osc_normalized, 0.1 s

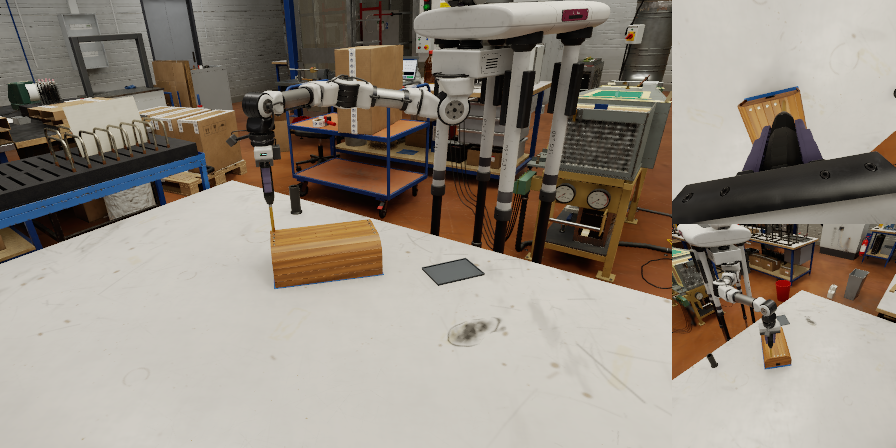R 894 -61 259, 0 -1 -100, -40 -91 1, 31. Base. Camera 1323 1011 661, -47 -77 -42, -84 54 -5

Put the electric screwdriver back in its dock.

[0.000, 0.000, 0.008, 0.000, 0.000, 0.000, 1.00, 0.000, 0.000, 0.000]
